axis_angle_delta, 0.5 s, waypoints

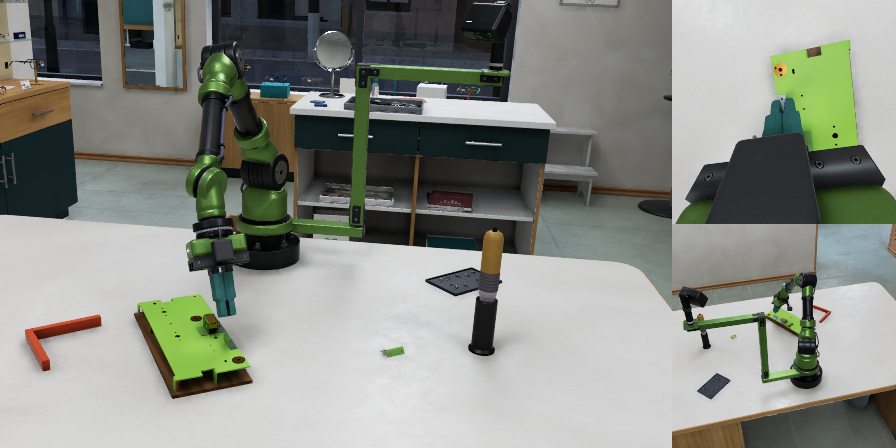R 502 45 95, 37 25 -90, 53 -85 -2, 4. Camera 1586 345 612, -95 -10 -31, -12 99 4

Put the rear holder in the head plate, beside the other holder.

position: 0.1 0.1 0.2; rotation: -0.01 -0.05 1.00 0.5; gripper: 4.4
